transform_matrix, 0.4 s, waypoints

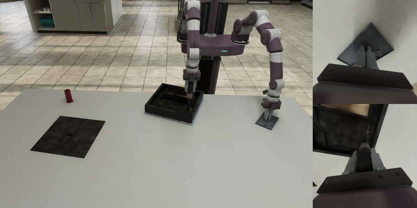R 475 -173 185, 0 0 -100, -4 100 0, 35. L 501 318 16, 11 0 -99, 5 100 0, 7. Base. Camera 1650 -311 877, -82 -4 -56, -6 100 0
right matrix: -0.999 -0.044 0.002 0.475 -0.044 0.999 0.000 -0.173 -0.002 0.000 -1.000 0.185; gripper: 0.035
left matrix: -0.993 0.055 0.107 0.501 0.055 0.998 -0.004 0.318 -0.107 0.002 -0.994 0.016; gripper: 0.007
base: 0.000 0.000 0.000

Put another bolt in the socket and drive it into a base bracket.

right matrix: -0.999 -0.043 0.003 0.475 -0.043 0.999 0.000 -0.173 -0.003 0.000 -1.000 0.184; gripper: 0.025
left matrix: -0.993 0.055 0.107 0.501 0.055 0.998 -0.004 0.318 -0.107 0.002 -0.994 0.015; gripper: 0.008
